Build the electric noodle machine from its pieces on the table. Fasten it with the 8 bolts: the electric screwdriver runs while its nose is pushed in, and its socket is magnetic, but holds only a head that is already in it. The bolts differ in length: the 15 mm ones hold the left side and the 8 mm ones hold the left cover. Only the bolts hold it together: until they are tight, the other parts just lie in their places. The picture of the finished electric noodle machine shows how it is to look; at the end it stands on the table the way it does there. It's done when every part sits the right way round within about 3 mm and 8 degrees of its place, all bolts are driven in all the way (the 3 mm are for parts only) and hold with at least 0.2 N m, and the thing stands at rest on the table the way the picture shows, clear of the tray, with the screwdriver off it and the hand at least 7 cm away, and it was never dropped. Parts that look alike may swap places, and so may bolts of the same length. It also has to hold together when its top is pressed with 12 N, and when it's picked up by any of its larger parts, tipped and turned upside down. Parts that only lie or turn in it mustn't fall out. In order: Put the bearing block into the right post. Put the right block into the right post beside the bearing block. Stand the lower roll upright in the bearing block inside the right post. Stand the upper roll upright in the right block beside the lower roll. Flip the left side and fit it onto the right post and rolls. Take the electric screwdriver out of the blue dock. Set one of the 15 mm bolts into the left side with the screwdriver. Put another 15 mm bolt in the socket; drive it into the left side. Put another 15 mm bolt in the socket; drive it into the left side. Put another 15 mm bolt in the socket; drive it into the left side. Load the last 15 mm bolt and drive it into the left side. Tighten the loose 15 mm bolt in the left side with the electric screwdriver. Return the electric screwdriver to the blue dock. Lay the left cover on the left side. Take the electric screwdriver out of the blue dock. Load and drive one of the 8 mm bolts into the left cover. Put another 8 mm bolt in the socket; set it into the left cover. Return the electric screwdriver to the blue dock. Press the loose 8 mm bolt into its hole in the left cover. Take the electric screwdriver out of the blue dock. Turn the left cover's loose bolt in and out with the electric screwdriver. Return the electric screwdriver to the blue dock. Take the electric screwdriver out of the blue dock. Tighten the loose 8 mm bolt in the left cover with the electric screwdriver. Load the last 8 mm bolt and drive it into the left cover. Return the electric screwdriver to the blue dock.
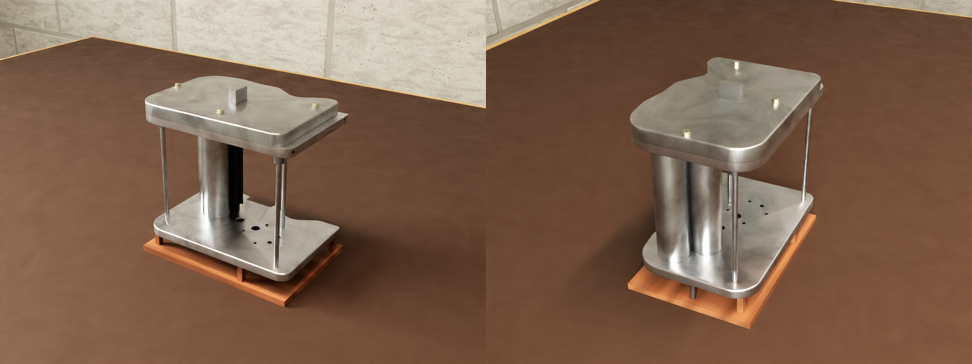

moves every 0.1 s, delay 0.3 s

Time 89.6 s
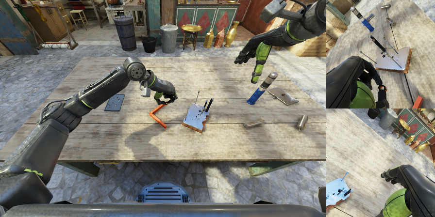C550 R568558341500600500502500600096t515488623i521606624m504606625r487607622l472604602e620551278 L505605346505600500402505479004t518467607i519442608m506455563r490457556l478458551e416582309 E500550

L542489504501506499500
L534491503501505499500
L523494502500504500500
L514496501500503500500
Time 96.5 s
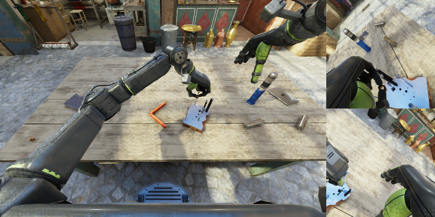C550 R568558341500600500501500600096t515488623i521606624m504606625r487607622l472604602e620551278 L538598349505600500400505496003t518467607i519442608m506455563r490457556l478458551e449574316 E500550

L495511501500496500500
L495517501500495500500e494508499
L495522501500495500500
L495527501500496500500
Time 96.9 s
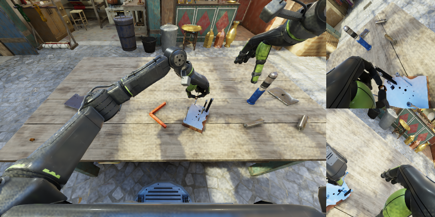C550 R568558341500600500501500600096t515488623i521606624m504606625r487607622l472604602e620551278 L537600349505600500400505492003t518467607i519442608m506455563r490457556l478458551e448575316 E500550

L497530500
L499531499
L500531499
L499529499
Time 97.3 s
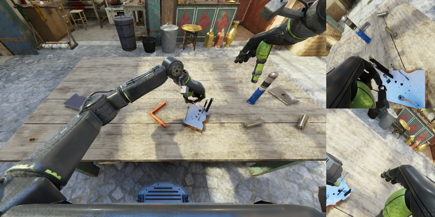C550 R571550337500600500501500600096t515488623i521606624m504606625r487607622l472604602e623543275 L539603346505600500401505485003t518467607i519442609m506455563r490457556l478458551e448572310 E500550

L499526499
L499522499
L499518499
L499513498
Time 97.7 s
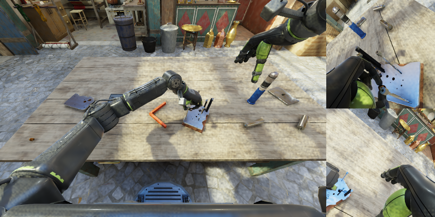C550 R571550337500600500501500600096t515488623i521606624m504606625r487607622l472604602e623543275 L539616346505600500401505485003t518467607i519442609m506455563r490457556l478458551e448579307 E500550

L499510498
L499508499
L500508500
L500506499
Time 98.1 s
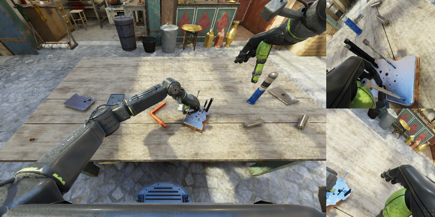C550 R571550337500600500501500600096t515488623i521606624m504606625r487607622l472604602e623543275 L539624346505600500401505486003t518467607i519442609m506455563r490457556l478458551e448583305 E500550

hold
L499500499
hold
hold
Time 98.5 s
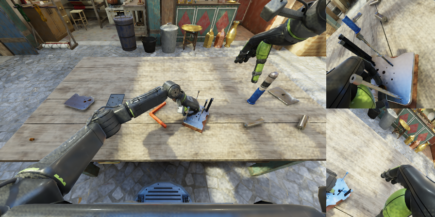C550 R571550337500600500501500600096t515488623i521606624m504606625r487607622l472604602e623543275 L539627346505600500401505485003t518467607i519442609m506455563r490457556l478458551e449585305 E500550

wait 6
Lt500497498i501504498
Lt500499500i500501500
Lt500502500i500498500
Lt500505500i499496500
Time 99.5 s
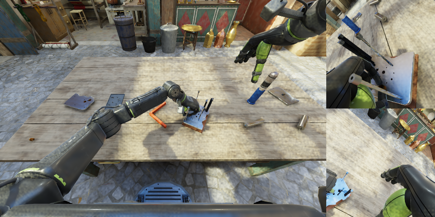C550 R571550337500600500501500600096t515488623i521606624m504606625r487607622l472604602e623543275 L539627346505600500401505485003t518467607i519442609m506455563r490457556l478458551e449585305 E500550

Lt500508501i499490500m500501502r500501502l500501501
L499499499t500504500i499492499m500501506r500502503l500502504
Li499496499m500501508r500502507l501503504
Lm500501507r500500504l501501505
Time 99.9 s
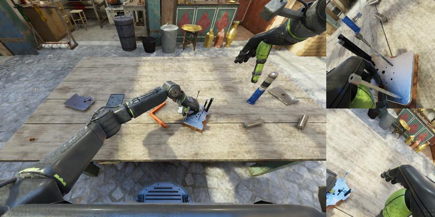C550 R571550337500600500501500600096t515488623i521606624m504606625r487607622l472604602e623543275 L539627346505600500401505485006t518469607i519440609m506455563r490457556l478458551e449585305 E500550

L499498499m500500505r500501503
L499497499m500500503r500500502l500500503
L499494499m500499502
L499489498r500500502l500500502
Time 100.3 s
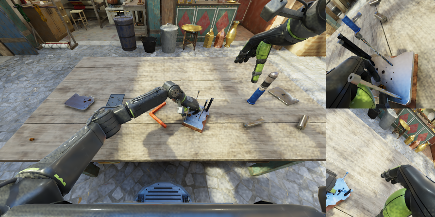C550 R571550337500600500501500600096t515488623i521606624m504606625r487607622l472604602e623543275 L539627346505600500401505485013t518473607i517433608m506457570r490459562l478461555e449585305 E500550

L500481498r500500502e499489505
L500473499m500500501l501500501
L501467500r500501501
L501463500r500501501
